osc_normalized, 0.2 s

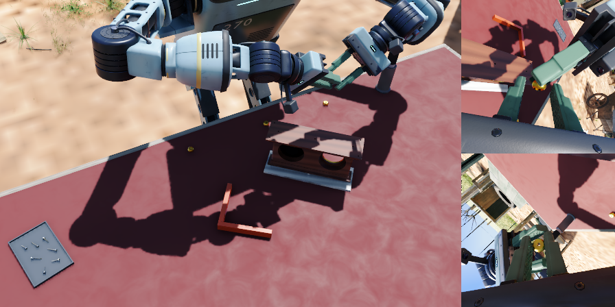R 502 -1 1025, 8 86 -50, -48 -40 -78, 17. L 493 15 1022, 5 -87 -49, -68 -39 62, 34. Base. Camera 1165 -598 1727, -60 30 -74, 44 90 0

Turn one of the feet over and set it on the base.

[0.000, 0.000, 0.000, 0.000, 0.000, 0.000, 0.99, 0.000, 0.000, 0.000, 0.000, 0.000, 0.000, 0.99, 0.000, 0.000, 0.000]
